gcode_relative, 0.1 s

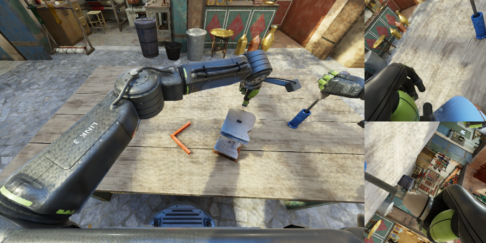R 589 -612 236, 94 -24 -25, 23 97 -4, 0, tips 15 42 123, 21 49 125, 4 45 122, -12 47 122, -28 51 109. L 507 -271 199, 4 -2 -100, -81 59 -5, 11, tips 18 -29 107, 18 -66 108, 6 -43 74, -10 -40 66, -22 -40 59. Base. Head 0 50. Camera 100 -5 559, 64 0 -77, 0 -100 0

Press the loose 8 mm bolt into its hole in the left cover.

T1 G91 G1 X-0.1 Y-0.3 Z-3.2
